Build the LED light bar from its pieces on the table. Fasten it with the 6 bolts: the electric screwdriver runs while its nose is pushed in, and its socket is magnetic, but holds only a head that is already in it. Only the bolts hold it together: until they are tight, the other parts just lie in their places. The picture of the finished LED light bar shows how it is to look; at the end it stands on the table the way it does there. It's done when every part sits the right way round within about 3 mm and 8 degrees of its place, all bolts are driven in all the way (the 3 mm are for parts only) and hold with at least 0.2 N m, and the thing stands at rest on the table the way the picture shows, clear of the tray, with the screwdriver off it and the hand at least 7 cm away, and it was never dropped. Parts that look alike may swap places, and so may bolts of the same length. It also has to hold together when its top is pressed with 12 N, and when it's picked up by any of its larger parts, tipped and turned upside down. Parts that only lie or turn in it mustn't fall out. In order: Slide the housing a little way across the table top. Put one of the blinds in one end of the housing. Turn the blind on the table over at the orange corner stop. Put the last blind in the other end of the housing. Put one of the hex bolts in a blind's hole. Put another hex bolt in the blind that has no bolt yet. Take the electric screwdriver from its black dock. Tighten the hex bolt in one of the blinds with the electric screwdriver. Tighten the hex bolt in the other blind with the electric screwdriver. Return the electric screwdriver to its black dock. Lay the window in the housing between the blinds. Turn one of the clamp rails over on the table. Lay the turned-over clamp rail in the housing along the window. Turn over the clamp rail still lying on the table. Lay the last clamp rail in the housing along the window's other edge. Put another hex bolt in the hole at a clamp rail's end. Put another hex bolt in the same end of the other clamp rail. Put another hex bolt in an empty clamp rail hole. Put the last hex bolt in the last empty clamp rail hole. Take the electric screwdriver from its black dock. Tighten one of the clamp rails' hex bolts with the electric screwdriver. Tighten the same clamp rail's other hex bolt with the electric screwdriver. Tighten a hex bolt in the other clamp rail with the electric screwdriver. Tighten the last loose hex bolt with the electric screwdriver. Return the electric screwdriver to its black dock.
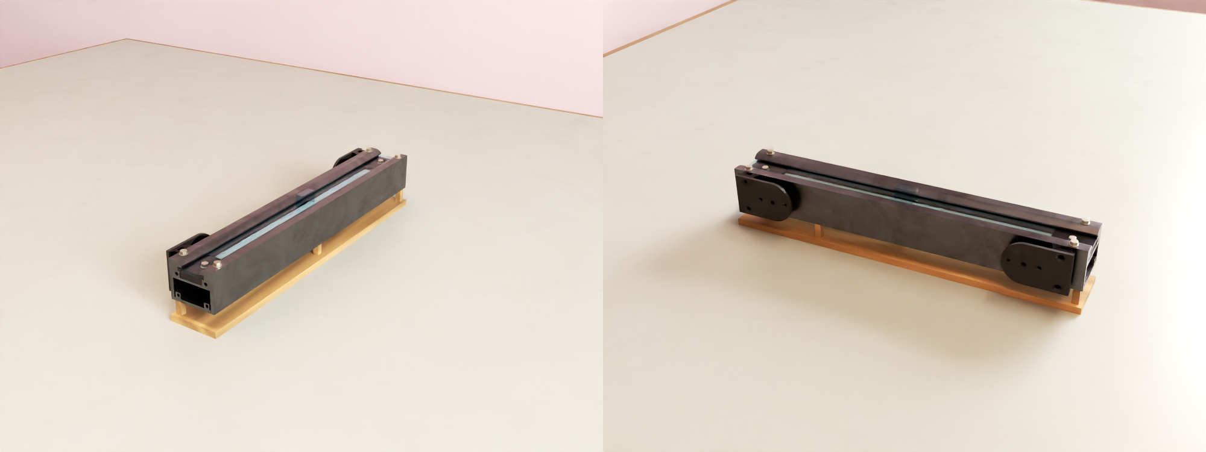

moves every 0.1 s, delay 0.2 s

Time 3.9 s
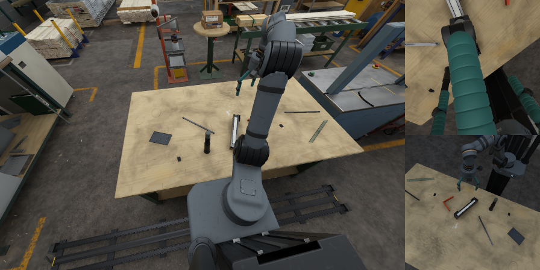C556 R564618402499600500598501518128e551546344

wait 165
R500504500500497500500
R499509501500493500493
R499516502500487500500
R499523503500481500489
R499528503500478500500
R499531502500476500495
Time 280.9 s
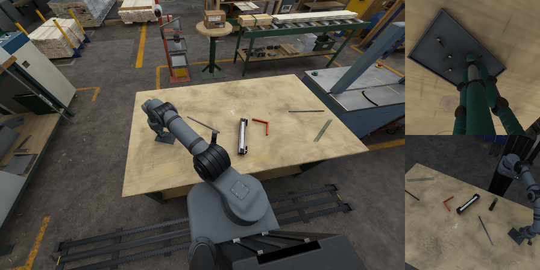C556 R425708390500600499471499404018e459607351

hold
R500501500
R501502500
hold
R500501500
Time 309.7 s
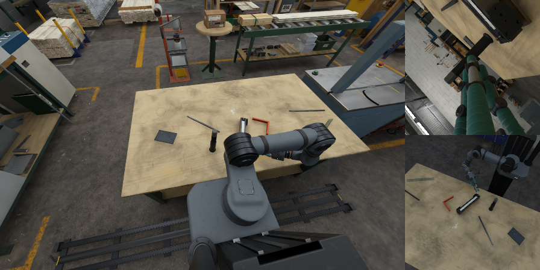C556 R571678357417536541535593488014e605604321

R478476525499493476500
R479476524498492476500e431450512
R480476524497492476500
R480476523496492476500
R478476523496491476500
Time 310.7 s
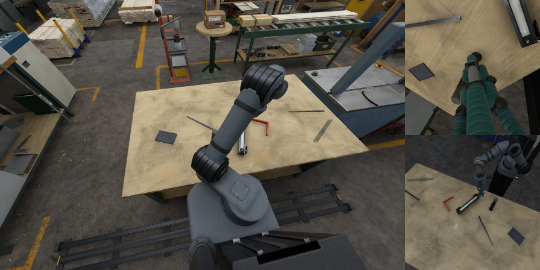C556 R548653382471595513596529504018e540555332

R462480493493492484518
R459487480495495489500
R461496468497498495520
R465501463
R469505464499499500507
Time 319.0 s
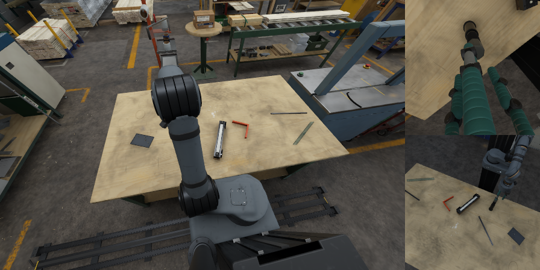C556 R471647356499600499599501517055e483546306

hold
hold
hold
hold
hold
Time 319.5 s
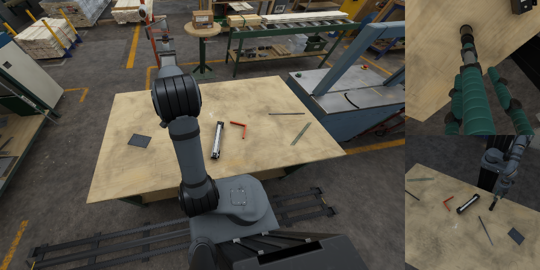C556 R471647356500600499599500517055e487546306

hold
hold
hold
hold
hold
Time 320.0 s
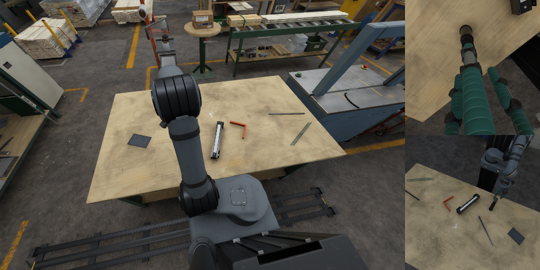C556 R471647356500600499599500517054e486546306

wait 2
R500502500
R500508500
R499516500
R499524501
R499529501
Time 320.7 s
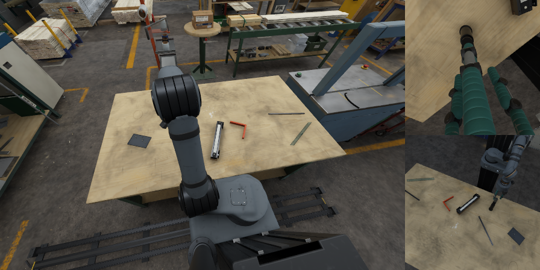C556 R471647356500600499599501517055e486546307

R499530500
R499528499
R499523499
R499517500
R500513500
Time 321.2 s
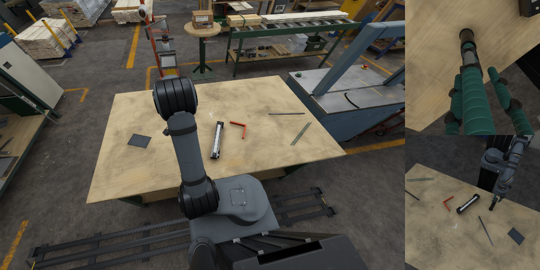C556 R471662356500600499599500517055e483552313

R501510500
hold
R500501500
hold
R500500500500500500460
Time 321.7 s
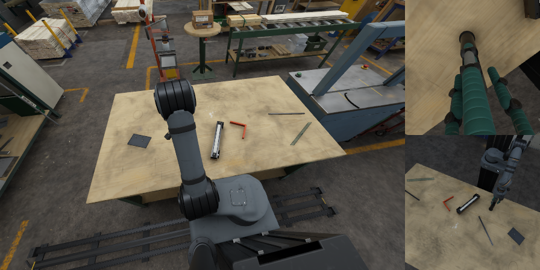C556 R471670356500600499599500517055e483555316

R500500500500500500460
R500500500500500500460
R500500500500500500460
R500500501500500500465
hold
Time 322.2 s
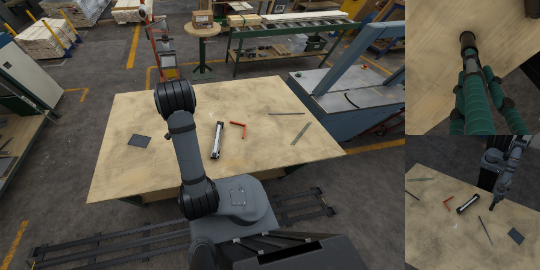C556 R470670356500600499599500517033e483555316

hold
hold
hold
hold
hold
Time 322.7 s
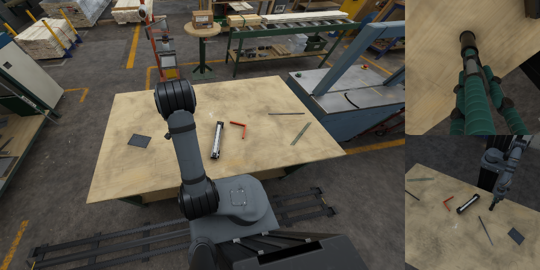C556 R470670357500600499599501517033e483555316

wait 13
R500498500
R500492500
R500482500
R500470500
R500462501
R500459500
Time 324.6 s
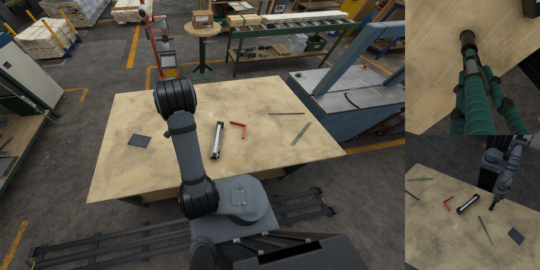C556 R470664356500600499599500517033e483553314

R498459499
R491464495
R481472490
R468484485
R459494480
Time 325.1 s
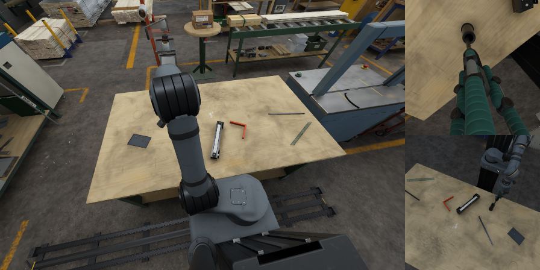C556 R468644355500600499599500517032e485545306

R456499477e481506487
R456498477500500501500
R459499477
R464499479
R474500485
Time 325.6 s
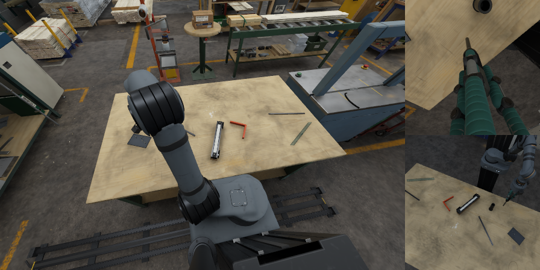C556 R446641344500600499599500517032e477546299

R484499491
R493499497
hold
R500499500
hold
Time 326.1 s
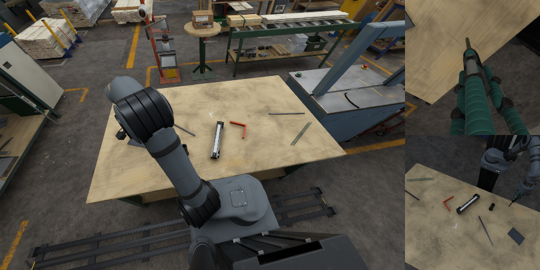C556 R436641338500600499599501517032e472547296

hold
hold
B500497500
B500488500
B500475500
B500462500
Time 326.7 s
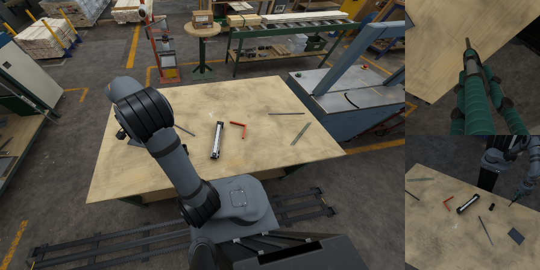C556 R436641338500600499599501517032e472547296

R504498501 B500452500
B500444500
R501499500500500501500 B500440499
B500438499
B500437500
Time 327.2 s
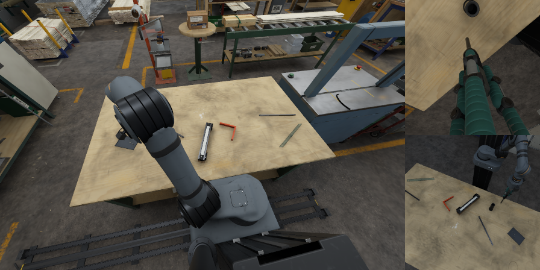C556 R436641338499600499599501517032e469548295

B500439500
B500444500
B501453500
B501462500
B499472500
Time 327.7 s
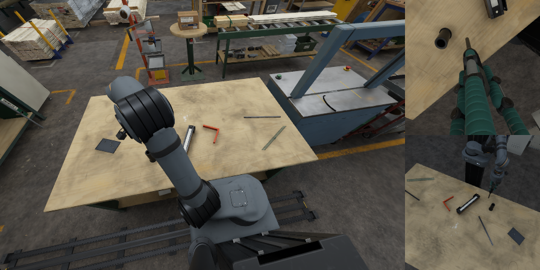C556 R435641338498600499599502517032e468547295

R499499499500500499500 B499485500
hold
hold
hold
hold
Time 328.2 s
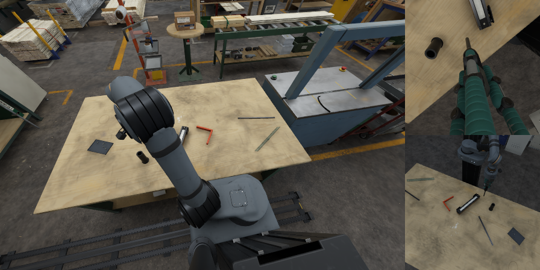C556 R435641338499600499599501517032e472547296

hold
hold
hold
hold
hold
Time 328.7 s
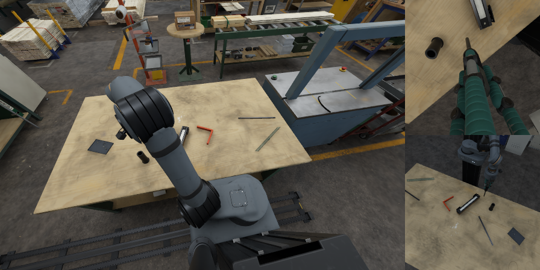C556 R436641338499600499599501517032e472547296

hold
hold
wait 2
R502504500
R504512500
R505517500
